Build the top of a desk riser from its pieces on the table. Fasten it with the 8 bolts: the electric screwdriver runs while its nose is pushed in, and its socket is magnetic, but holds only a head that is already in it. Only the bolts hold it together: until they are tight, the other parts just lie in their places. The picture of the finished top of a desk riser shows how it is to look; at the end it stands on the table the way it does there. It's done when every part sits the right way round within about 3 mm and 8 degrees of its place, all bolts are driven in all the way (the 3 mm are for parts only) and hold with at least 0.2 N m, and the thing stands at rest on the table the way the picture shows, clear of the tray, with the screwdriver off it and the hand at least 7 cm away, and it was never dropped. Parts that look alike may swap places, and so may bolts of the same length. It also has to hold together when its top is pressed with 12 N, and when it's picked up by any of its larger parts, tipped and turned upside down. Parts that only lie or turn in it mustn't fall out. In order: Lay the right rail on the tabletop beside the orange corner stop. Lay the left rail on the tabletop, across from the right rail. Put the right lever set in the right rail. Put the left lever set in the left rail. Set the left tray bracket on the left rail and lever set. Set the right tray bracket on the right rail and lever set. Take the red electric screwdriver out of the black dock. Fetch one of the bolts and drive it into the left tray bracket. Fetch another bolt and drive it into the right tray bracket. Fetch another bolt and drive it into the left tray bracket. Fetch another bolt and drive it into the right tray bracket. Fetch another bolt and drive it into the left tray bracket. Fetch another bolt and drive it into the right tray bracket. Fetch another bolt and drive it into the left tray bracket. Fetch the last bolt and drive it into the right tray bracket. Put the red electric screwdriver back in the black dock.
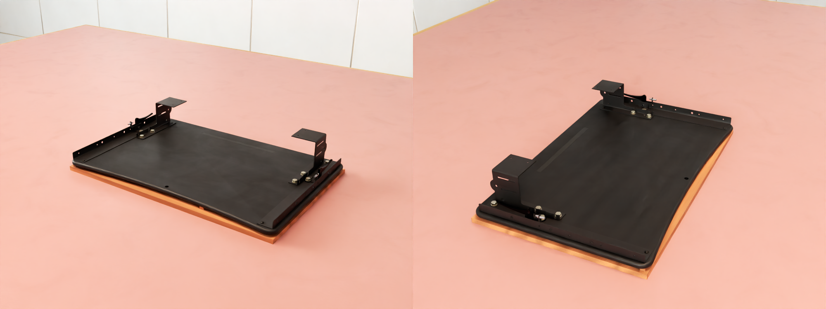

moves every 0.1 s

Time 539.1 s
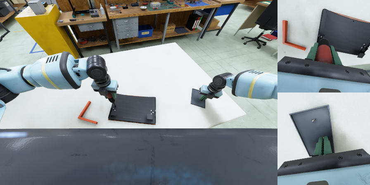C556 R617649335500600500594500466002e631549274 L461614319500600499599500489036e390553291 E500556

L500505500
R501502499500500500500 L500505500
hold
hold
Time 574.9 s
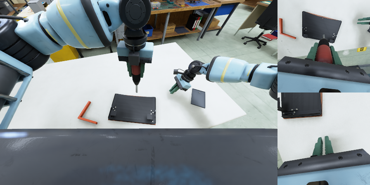C556 R558634342455588486489510599009e615547289 L499570320500600499599500488036e425531306 E500556

R554500506502507488500
R553500506502507488500e512488491
R553501506501508488500
R552501508501508489500
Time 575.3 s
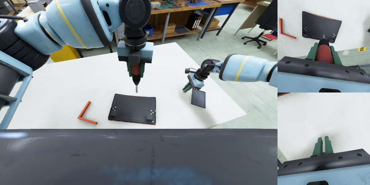C556 R584634345473596493504508600009e621543285 L499570320500600499599500488036e425531306 E500556

R552501508502508489500
R552501507502508488500e507501493
R550501506501508488500
R547503505501507489500
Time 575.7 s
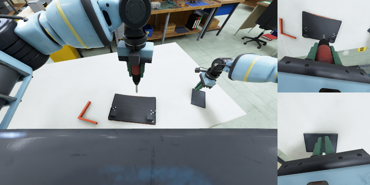C556 R607634348489599498518504598009e624543282 L499570320500600499599500488036e425531306 E500556

R539507504502506491500
R529510503501504493500e501510498
R518513501500503495500 Le499497499
R509514500
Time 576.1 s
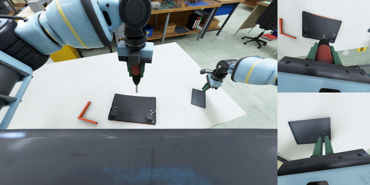C556 R621639349500600499525501597009e623546282 L499570320500600499599500488036e425530306 E500556

R503510501
R501509499
hold
hold
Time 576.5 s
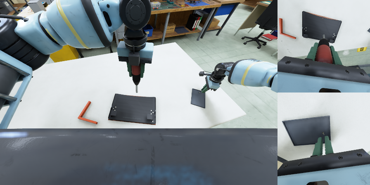C556 R622642349500600500525500597009e622549283 L499570320500600499599500488036e425530306 E500556

R500500500
hold
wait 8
R500501500501498500500
R500504500501494500500
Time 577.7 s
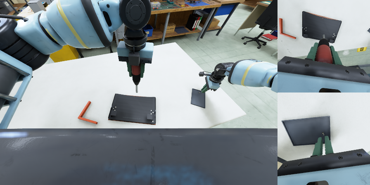C556 R622643349500600500523500597009e623549283 L499570320500600499599500488036e425530306 E500556

R500507500500490500500
R501511501500487500500
R501511501500488500500
R500509500500491500500
